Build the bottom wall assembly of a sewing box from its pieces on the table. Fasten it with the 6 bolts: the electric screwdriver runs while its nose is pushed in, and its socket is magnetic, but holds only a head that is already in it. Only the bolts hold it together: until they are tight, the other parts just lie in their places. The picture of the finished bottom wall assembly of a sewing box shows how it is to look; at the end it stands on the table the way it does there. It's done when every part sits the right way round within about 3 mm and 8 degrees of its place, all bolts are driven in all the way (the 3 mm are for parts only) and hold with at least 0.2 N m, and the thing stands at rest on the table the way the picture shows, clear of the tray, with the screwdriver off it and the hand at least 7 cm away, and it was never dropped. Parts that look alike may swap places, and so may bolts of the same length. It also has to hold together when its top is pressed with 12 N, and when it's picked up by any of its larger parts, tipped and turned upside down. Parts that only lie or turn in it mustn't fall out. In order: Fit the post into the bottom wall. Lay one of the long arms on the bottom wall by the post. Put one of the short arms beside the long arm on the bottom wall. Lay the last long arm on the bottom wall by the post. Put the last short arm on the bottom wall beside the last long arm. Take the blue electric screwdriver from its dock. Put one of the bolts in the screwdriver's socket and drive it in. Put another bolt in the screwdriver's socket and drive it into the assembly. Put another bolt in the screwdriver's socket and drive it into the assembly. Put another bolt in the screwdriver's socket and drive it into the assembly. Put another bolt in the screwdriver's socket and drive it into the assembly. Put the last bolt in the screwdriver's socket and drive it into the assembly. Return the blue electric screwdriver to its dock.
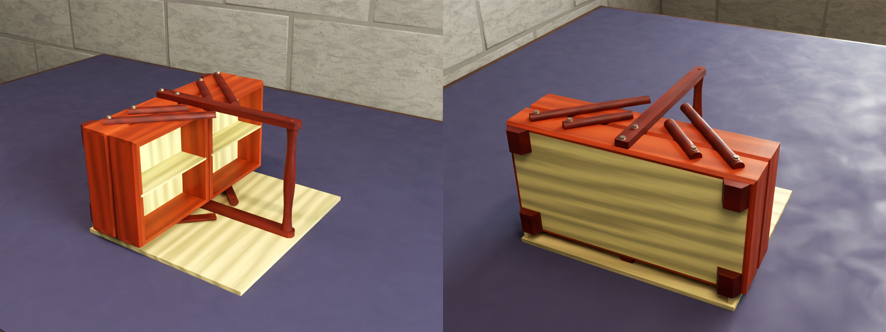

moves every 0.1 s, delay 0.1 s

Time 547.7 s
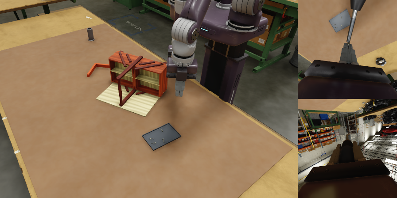C540 R530624444491515402600500491034e535547502 L527628411500600501600500491002e559521447

L498501498
L499499500
hold
hold
hold
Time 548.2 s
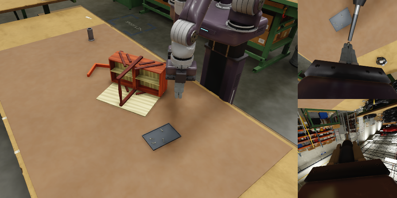C540 R530624444491513401600500491034e535548502 L526629410500600501600500491002e558521446

hold
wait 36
L501499503
L501499505
L501498507
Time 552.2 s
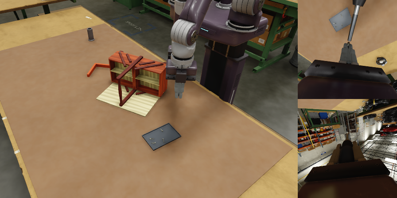C540 R530624444491513401600500491034e535548502 L526629410500600501600500491002e558521446

L501498508
L501498509
L501498509
L501498508
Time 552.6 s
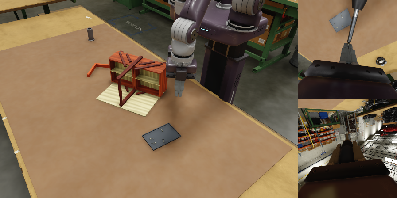C540 R530624445491513401600500491034e535548502 L526628412500600500600500491002e558520448

L502499507
hold
hold
hold
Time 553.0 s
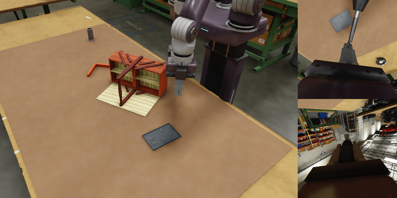C540 R530624445492513401600500492034e535548502 L526628413500600499600500491002e558519448

L502499504
L503499502
L503499502
hold
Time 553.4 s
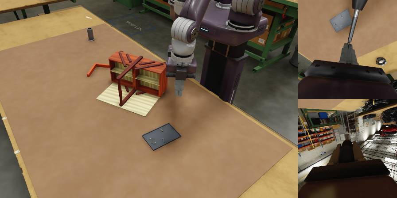C540 R530624445491513401600500491034e535548502 L527628412500600500600500491002e559520448

hold
hold
hold
hold
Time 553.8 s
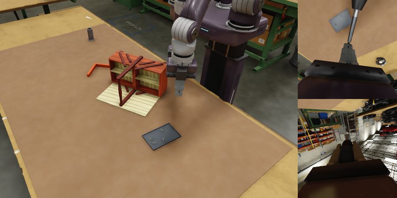C540 R530624445491513401600500491034e535548502 L527628412500600500600500491002e559520448

hold
hold
hold
hold
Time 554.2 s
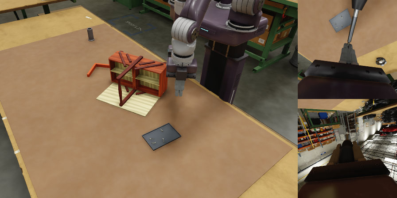C540 R530624445491513401600500491034e535548502 L527628412500600500600500491002e559520448

hold
hold
hold
hold
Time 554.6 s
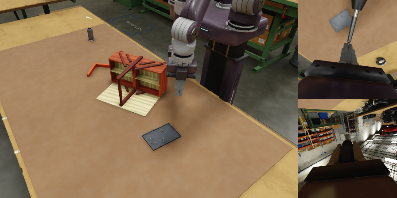C540 R530624445491513401600500491034e535548502 L527628412500600500600500491002e559520448

hold
hold
hold
hold
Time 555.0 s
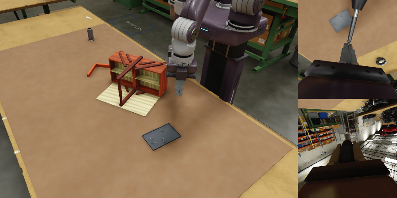C540 R530624445491513401600500491034e535548502 L527628412500600500600500491002e559520448

hold
hold
hold
hold
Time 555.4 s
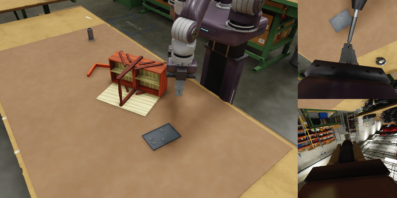C540 R530624445491513401600500491034e535548502 L527628412500600500600500491002e559520448

hold
hold
hold
hold
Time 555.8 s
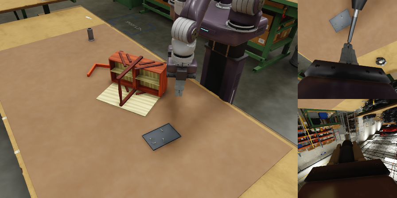C540 R530624445491513401600500491034e535548502 L527628412500600500600500491002e559520448

L501499503
L501500500
L500500498
L499500497
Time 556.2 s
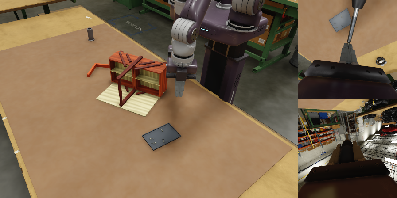C540 R530624444491513401600500491034e535548502 L527628411500600501600500491002e558520447

L499500497
L499499498
hold
hold
